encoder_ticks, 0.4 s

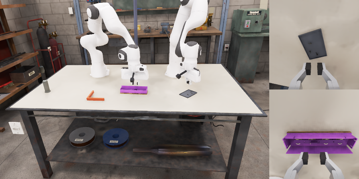R joints 38 25 8 126 -6 29 -125, 437 43 83, -1 0 -100, -7 -100 0, 26. L joints -86 17 67 155 -41 24 -42, 446 433 95, 0 0 -100, -87 -50 0, 14. Camera 1770 239 674, -89 -14 -43, -13 99 -5
2484,2332,2140,3487,1980,2380,625,26,1067,2236,2811,3810,1586,2318,1571,14

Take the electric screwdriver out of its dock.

2486,2326,2136,3492,1974,2378,630,26,1066,2236,2813,3810,1587,2319,1570,14
